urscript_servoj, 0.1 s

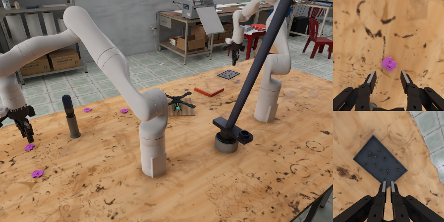R joints -41 51 -19 71 17 60 77, 564 -636 849, 0 0 -100, 83 -55 0, 8. L joints -13 60 61 83 -54 69 -24, 461 710 824, -1 0 -100, 96 27 -1, 54. Camera -542 664 1433, 72 -47 -52, -55 -84 0
servoj([-0.7125, 0.8932, -0.3296, 1.2414, 0.2921, 1.0536, 1.3386]) # right
rq_move(230) # right
servoj([-0.2344, 1.0474, 1.0601, 1.4511, -0.9421, 1.2006, -0.4168]) # left
rq_move(93) # left

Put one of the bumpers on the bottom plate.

servoj([-0.7122, 0.8934, -0.3295, 1.2407, 0.2922, 1.0544, 1.3386]) # right
rq_move(228) # right
servoj([-0.2363, 1.0535, 1.0546, 1.4534, -0.9469, 1.1927, -0.4143]) # left
